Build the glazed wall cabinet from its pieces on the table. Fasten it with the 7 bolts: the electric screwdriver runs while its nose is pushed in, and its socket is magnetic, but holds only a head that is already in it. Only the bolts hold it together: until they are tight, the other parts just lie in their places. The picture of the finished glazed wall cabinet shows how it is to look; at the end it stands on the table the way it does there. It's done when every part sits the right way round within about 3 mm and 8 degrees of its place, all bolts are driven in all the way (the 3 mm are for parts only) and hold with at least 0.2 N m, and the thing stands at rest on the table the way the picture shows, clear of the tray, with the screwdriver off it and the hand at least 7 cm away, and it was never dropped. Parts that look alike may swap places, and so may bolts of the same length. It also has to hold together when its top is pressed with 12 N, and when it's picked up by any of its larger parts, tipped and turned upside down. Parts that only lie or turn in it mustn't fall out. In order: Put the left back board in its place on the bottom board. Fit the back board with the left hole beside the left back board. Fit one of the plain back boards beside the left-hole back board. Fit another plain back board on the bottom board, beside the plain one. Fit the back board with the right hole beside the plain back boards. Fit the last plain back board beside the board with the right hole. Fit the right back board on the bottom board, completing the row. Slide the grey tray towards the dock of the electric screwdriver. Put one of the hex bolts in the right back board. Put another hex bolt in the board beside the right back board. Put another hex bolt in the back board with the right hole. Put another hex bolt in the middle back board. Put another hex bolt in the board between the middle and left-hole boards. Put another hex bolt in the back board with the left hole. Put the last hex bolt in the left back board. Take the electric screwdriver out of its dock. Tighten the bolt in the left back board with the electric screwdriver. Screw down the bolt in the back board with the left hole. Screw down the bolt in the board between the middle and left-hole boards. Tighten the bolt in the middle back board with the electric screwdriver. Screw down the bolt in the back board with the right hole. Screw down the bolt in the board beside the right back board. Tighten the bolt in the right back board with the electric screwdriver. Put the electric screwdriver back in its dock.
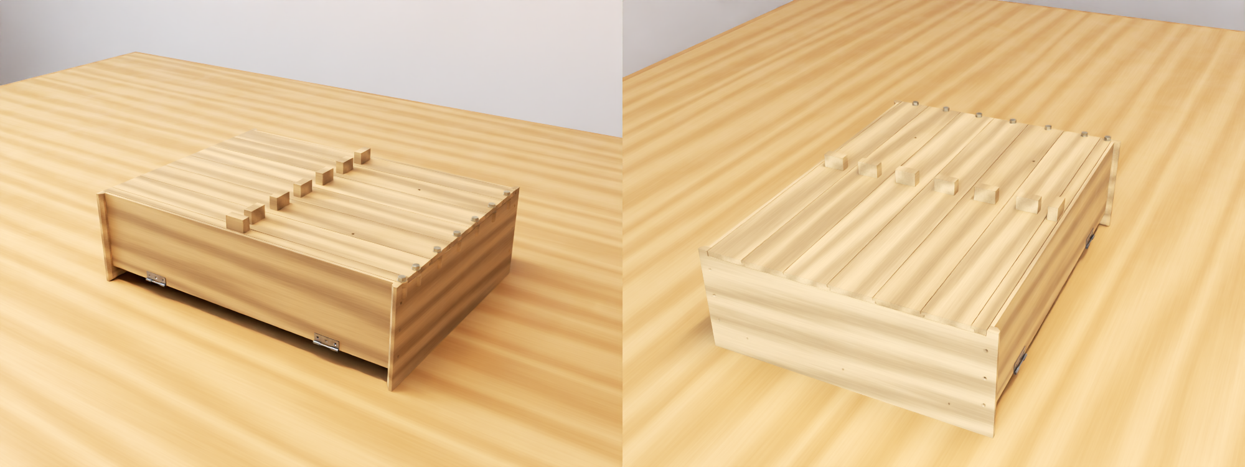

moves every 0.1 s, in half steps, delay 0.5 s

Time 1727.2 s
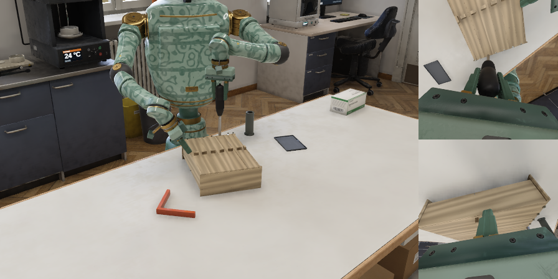C524 R483688632550586513475500597000e413625682 L513648672500600500405500530035e575610705

hold
hold
hold
hold
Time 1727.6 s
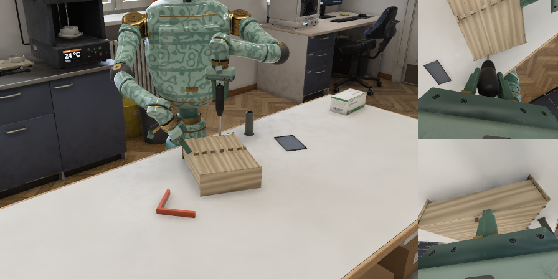C524 R483688632550586513475500597000e413625682 L513648672500600500405500530035e575610705

hold
hold
hold
hold
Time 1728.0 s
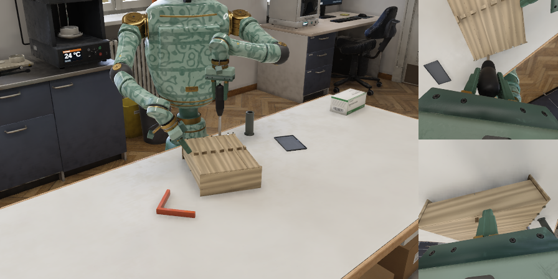C524 R483688632550586513475500597000e413625682 L513648672500600500405500530035e575610705

hold
hold
hold
hold
